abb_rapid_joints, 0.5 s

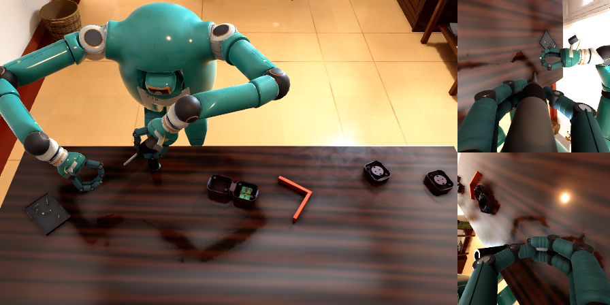R joints 79 77 -60 100 -62 57 -90, 518 -180 875, 5 63 -78, 52 -68 -51, 0, tips 0 -5 128, 12 4 130, -12 4 130. L joints 109 58 -66 95 -60 66 -42, 505 -10 1036, -5 -63 -77, -19 -76 63, 24, tips 0 22 145, 12 -18 145, -12 -20 147. Torso joints 415. Base. Camera 1258 241 1935, -64 1 -77, 0 100 1
T_ROB_R: MoveAbsJ [78.9,77.3,-60.2,99.9,-62.0,56.7,-90.5], vmax, fine, tool0;
T_ROB_R: g_MoveTo 0.0;
T_ROB_R: Set_thumb [0.0,-5.4,128.3];
T_ROB_R: Set_index [11.5,4.4,129.6];
T_ROB_R: Set_middle [-11.5,3.7,129.8];
T_ROB_L: MoveAbsJ [109.3,57.7,-65.6,95.2,-60.4,65.7,-41.9], vmax, fine, tool0;
T_ROB_L: g_MoveTo 24.0;
T_ROB_L: Set_thumb [0.0,21.9,145.1];
T_ROB_L: Set_index [11.5,-17.9,145.3];
T_ROB_L: Set_middle [-11.5,-20.5,146.5];
Set_torso [415.2];
Set_base [0.0,0.0,0.0];

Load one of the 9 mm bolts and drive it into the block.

T_ROB_R: MoveAbsJ [75.3,76.5,-57.6,103.3,-60.0,52.1,-95.5], vmax, fine, tool0;
T_ROB_R: Set_thumb [0.0,-4.6,127.9];
T_ROB_R: Set_index [11.5,2.6,128.4];
T_ROB_R: Set_middle [-11.5,2.6,129.3];
T_ROB_L: MoveAbsJ [106.3,57.9,-65.3,92.0,-57.3,62.8,-36.0], vmax, fine, tool0;
T_ROB_L: g_MoveTo 9.3;
T_ROB_L: Set_thumb [0.0,4.4,138.5];
T_ROB_L: Set_index [11.5,-4.1,139.5];
T_ROB_L: Set_middle [-11.5,-6.9,142.0];
Set_base [0.1,0.1,0.0];
